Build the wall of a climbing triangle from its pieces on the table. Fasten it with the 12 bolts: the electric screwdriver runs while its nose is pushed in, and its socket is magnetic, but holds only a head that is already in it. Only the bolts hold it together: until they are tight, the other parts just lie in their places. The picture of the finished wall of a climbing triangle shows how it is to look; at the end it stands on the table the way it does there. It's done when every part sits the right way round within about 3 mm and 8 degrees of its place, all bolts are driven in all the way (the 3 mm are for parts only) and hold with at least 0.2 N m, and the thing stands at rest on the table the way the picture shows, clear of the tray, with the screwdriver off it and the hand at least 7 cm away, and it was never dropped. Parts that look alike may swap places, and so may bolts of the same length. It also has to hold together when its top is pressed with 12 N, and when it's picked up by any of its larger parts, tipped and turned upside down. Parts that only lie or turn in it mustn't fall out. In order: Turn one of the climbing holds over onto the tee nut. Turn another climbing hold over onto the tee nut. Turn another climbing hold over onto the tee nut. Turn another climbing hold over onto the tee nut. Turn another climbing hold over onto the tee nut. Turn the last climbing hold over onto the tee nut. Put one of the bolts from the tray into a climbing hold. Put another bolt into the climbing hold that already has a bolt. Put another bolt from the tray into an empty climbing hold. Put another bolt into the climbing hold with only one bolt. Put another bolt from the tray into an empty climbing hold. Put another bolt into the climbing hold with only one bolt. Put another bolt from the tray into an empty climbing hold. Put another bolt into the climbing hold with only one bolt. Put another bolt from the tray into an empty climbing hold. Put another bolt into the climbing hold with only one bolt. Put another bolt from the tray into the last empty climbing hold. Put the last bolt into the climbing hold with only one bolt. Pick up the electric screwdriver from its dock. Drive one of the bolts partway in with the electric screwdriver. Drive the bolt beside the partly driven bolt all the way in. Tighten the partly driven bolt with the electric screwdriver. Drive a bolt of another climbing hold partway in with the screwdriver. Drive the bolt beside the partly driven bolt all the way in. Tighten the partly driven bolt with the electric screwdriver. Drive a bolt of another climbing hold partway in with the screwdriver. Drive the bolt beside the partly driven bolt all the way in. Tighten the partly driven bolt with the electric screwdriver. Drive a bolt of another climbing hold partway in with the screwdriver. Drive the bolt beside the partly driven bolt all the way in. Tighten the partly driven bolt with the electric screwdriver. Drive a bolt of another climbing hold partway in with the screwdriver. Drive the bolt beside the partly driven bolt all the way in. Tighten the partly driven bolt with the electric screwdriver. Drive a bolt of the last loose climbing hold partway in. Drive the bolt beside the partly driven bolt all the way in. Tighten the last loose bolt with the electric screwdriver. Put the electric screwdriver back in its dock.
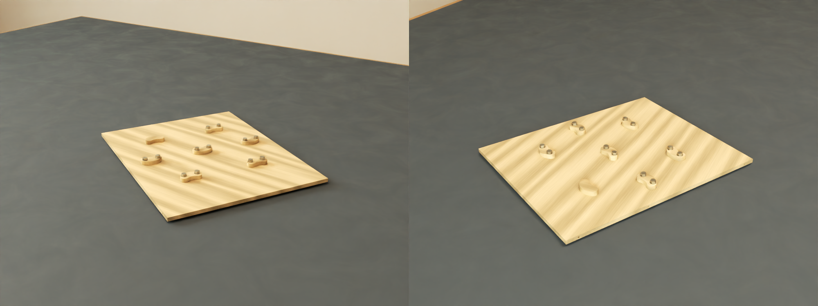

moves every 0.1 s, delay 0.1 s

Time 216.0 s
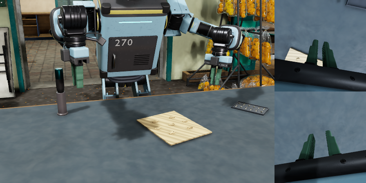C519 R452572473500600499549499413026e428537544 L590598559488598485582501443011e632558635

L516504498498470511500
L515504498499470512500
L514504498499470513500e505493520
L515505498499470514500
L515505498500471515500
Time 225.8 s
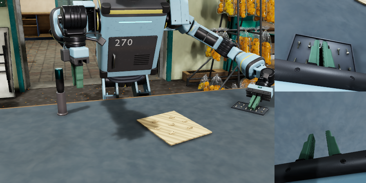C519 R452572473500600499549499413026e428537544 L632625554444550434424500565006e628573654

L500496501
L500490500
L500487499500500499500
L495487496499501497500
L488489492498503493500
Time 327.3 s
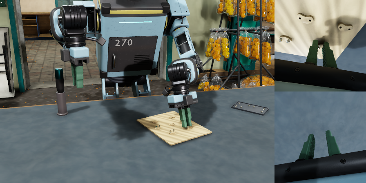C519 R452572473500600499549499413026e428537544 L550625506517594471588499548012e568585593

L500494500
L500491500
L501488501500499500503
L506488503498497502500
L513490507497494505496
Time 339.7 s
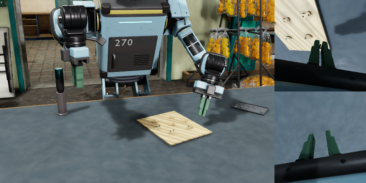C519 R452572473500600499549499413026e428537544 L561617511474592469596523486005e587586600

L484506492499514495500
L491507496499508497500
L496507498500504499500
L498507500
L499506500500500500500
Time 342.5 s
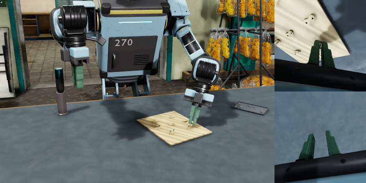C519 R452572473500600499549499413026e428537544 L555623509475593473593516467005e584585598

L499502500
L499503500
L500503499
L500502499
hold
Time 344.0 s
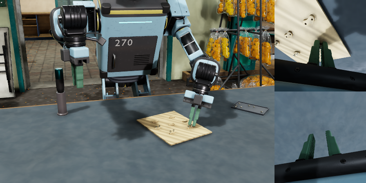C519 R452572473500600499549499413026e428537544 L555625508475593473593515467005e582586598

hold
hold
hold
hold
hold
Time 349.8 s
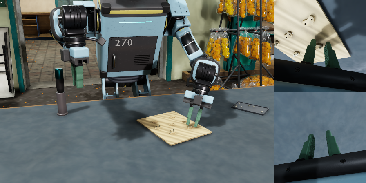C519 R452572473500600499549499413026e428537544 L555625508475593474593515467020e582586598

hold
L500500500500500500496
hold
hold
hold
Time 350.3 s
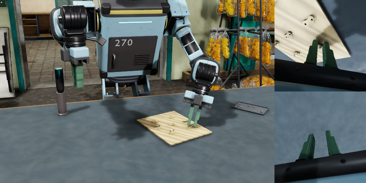C519 R452572473500600499549499413026e428537544 L555625508475593474593515467013e582586598

L500499500
L500497500
L501494500
L501491500500500500503
L501488501500499500500
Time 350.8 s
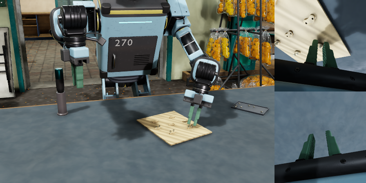C519 R452572473500600499549499413026e428537544 L555623508475593474593515467013e582585598

L504488504500496502496
L508490507501491505500
L513494512502485508500
L518495516503479511500
L523495520504475514500
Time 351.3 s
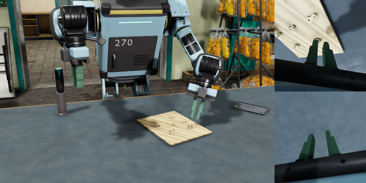C519 R452572473500600499549499413026e428537544 L560618512472591471596524485012e586589603

L525495522504474516500
L526495523505474517503
L525495523506474517500
L525496523507475517497
L525498523507476518500
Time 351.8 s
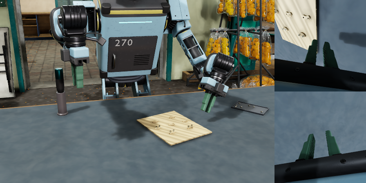C519 R452572473500600499549499413026e428537544 L572615523463585463582549529015e590596615

L526498523508476518500
L526498523508476519500
L525499523509477519500
L525501523510478519500
L525501522510478520500
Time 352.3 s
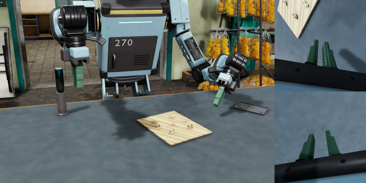C519 R452572473500600499549499413026e428537544 L586614536453576456540563567011e591603628

L525502522510478521500
L526502523511479521500
L527503524512480521500e508501519
L527503524512481521500
L526503524512481522500e510499520
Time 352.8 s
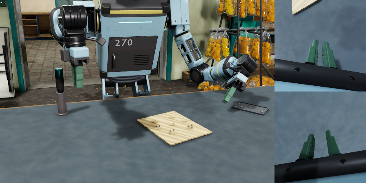C519 R452572473500600499549499413026e428537544 L602615550443565449479549585011e593605639

L525504524513482522500e513498521
L525505523513484522500
L523506520512485520500e512495516
L520506517510488517500
L515507513508491513500e508496510
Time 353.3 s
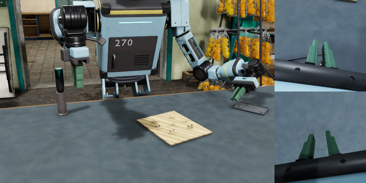C519 R452572473500600499549499413026e428537544 L616617562437553444440512579011e599603648

L509508508505494508500
L504509504503497504500
L501509502
L500508500
L500506499
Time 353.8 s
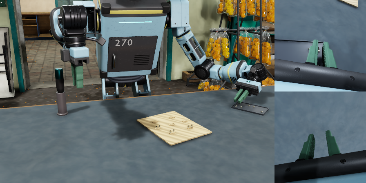C519 R452572473500600499549499413026e428537544 L619622565435550442433500575011e600603650

hold
L500501500
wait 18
L499501500
L499502501
L499503501
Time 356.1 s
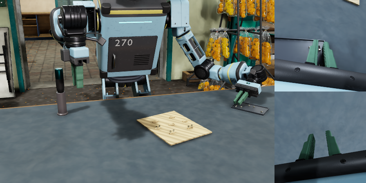C519 R452572473500600499549499413026e428537544 L619623565435550442434500575011e599603650

L499503501
L500503500
L502502498
L503501496
L502500497
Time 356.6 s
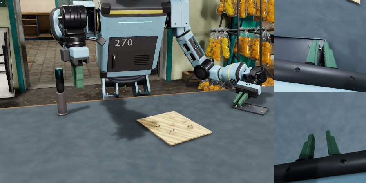C519 R452572473500600499549499413026e428537544 L619624565435550442434500575011e599603650

L502500498
hold
hold
hold
hold
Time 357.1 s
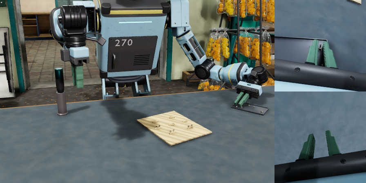C519 R452572473500600499549499413026e428537544 L620625564435550443434500575011e600603649

Le503498505
hold
hold
L499500500
hold
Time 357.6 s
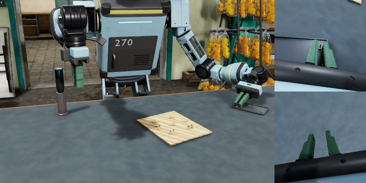C519 R452572473500600499549499413026e428537544 L620624564435550442433500575011e601602650

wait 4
L500500501
L499500501
L499500501
L499501501
L500502500
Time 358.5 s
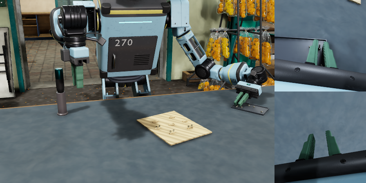C519 R452572473500600499549499413026e428537544 L620624564435550442434500575011e600603650

L500503500
L500503500
hold
L500501500500500500497
hold
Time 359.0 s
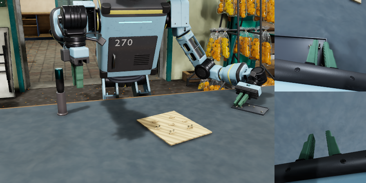C519 R452572473500600499549499413026e428537544 L619625565435550442434500575011e600603650

L500501500500500500497
hold
hold
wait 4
Le506497507
hold
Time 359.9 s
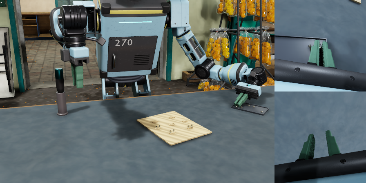C519 R452572473500600499549499413026e428537544 L619625565435550442434500575006e600603650

hold
hold
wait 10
L500499500
L500496500
L500491500500500499500
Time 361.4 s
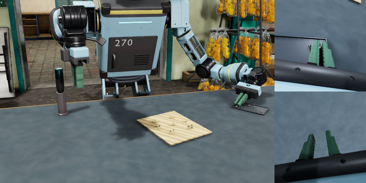C519 R452572473500600499549499413026e428538544 L619625565435550442434500575006e602602652

L500487499
L496487497499501497500
L490488494497503493500
L480490489494506487500
L471492484491509481500
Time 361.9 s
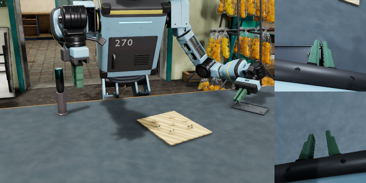C519 R452572473500600499549499413026e428538544 L615618562439554443438511577006e601602653

L464492480490512476500
L461492476490513474500
L460492474490515474500
L459493473491516474500
L460494474493517473500
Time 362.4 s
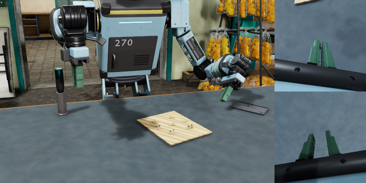C519 R452572473500600499549499413026e428538544 L596615550452569445470546584006e599604650

L461496476494518474500
L462497477495519475500
L461498476496519475500
L460499475497520475500
L460500475498521476500
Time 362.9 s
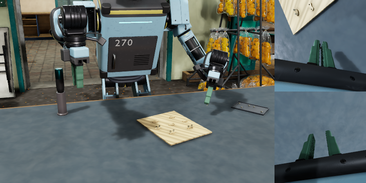C519 R452572473500600499549499413026e428538544 L574613537471582451526556579006e599601635

L461501476499521476500
L462503476501522476500
L462504477502523477500
L462504477503523478500
L463505478504522479500
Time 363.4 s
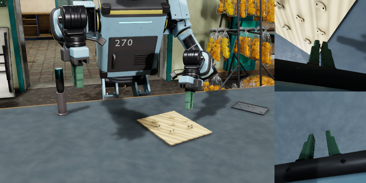C519 R452572473500600499549499413026e428538544 L550615523494592460580528554006e589592608

L463505479505522480500
L468505482506519484500
L475505486505515488500
L483506491503510492500
L491507495501505496500
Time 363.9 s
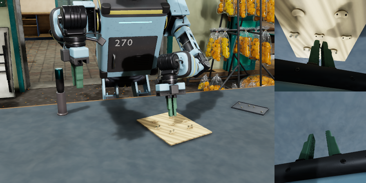C519 R452572473500600499549499413026e428538544 L535618514508594468596501527006e576584593

L496508498501502498500
L499507500
L500506500
L500505500
hold
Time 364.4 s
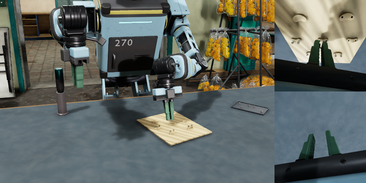C519 R452572473500600499549499413026e428538544 L534622513510594469597497524006e573583592

hold
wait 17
L499502500
L499503500
L499504501
hold
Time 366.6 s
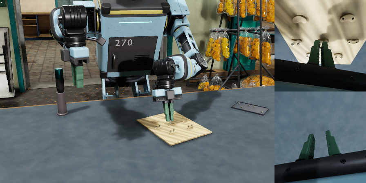C519 R452572473500600499549499413026e428538544 L534622513510594469597498524006e573583592

L500502500
L500503500
L500503500
L500503500
L500502500
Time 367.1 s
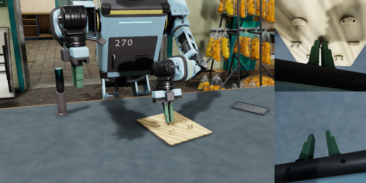C519 R452572473500600499549499413026e428538544 L534624514510594469597498524006e572584593

L500502501
hold
L501501500
hold
hold
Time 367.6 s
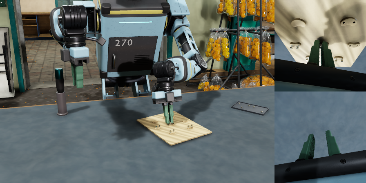C519 R452572473500600499549499413026e428538544 L534625514510594469597498524006e572584593

Le487512507
hold
L499501501500500500500
hold
hold
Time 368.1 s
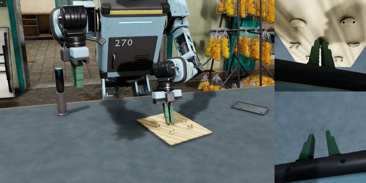C519 R452572473500600499549499413026e428538544 L534625514510594469597498524006e569587595

hold
hold
L500500500
L500500500500500500506
hold
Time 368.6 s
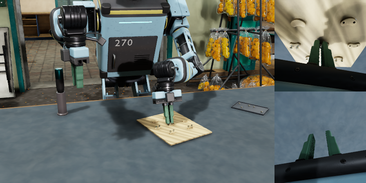C519 R452572473500600499549499413026e428538544 L534625514510594468597498524006e569587595

hold
hold
L500499500
L500496500
L500491500
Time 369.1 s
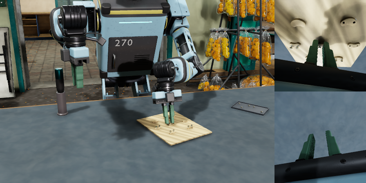C519 R452572473500600499549499413026e428538544 L534624514510594468597498524012e569587595

L500488500
L500486500
L500483499
L500481499
L500482500
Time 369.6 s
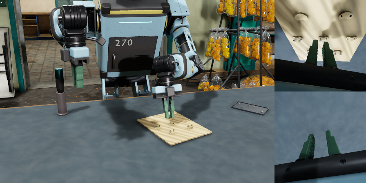C519 R452572473500600499549499413026e428538544 L534618514510594468597498524012e569586593

L501485501
L501490499
L500495499
hold
hold
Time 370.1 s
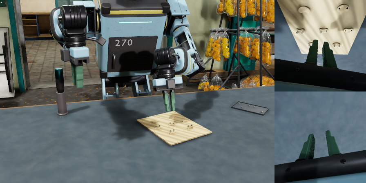C519 R452572473500600499549499413026e428538544 L534611513510594468597498524012e569583591

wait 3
B501502500
B505508500
B510516500
B514524500
B516529500
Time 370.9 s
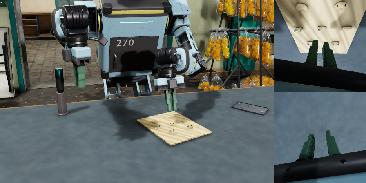C519 R455572472500600499549499413026e431538542 L537611512510594468597498524012e573583590

B517531500
B517530500
B516527500
B513523500
B509516500
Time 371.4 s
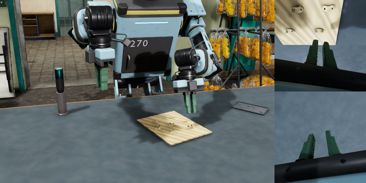C519 R474572466500600499549499413026e449538537 L555611507510594468597498524012e591583585

B505508500
hold
hold
hold
L501500500
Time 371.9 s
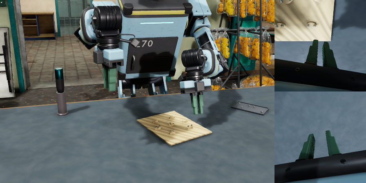C519 R478572465500600499549499413026e454538536 L560611506510594468597498524012e596583584

hold
hold
hold
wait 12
L501500501
L504500503502501499500
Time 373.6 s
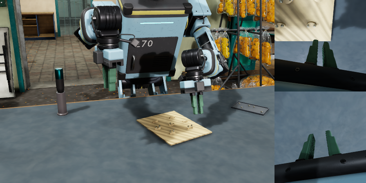C519 R478572465500600499549499413026e454538536 L560611506510594468597498524012e596583584

L511500510506504496500
L519499517509506494500
L528499524513508492500
L534499530518511491500e523491501
L537498533520512491500e533481499
